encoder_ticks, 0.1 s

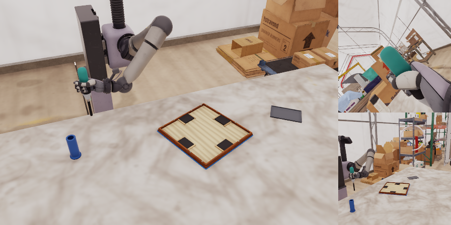R joints 151 38 -110 126 83 54 74, -236 -479 297, -78 -61 13, -60 79 9, 0, tips 30 50 88, 16 28 64, 5 26 63, -8 23 59. Torso joints 644. Base. Camera -233 -1495 914, 28 74 -61, 94 -35 0
3761,2478,794,3480,2990,2664,2889,0,30,50,88,16,28,64,5,26,63,-8,23,59,644,0,0,2048

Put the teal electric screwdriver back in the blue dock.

3764,2559,738,3382,3000,2598,2865,0,29,60,82,16,36,42,5,40,47,-9,35,43,643,0,0,2048
